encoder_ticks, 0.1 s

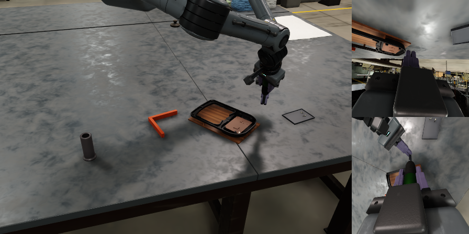R joints 79 15 -106 84 -40 9 90, 457 93 207, -10 56 -83, 92 -27 -29, 31. L joints 50 53 -94 87 -27 13 -144, 438 197 76, 12 -64 -75, 98 18 1, 2. Torso joints 542. Base. Camera 659 -967 758, -40 73 -56, 88 48 0
2942,2217,838,3007,1590,2151,3074,31,2617,2653,981,3034,1740,2196,405,2,542,0,0,2048

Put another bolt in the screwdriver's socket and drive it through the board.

2941,2214,839,3003,1592,2154,3073,0,2617,2653,982,3035,1741,2197,405,0,542,0,0,2048
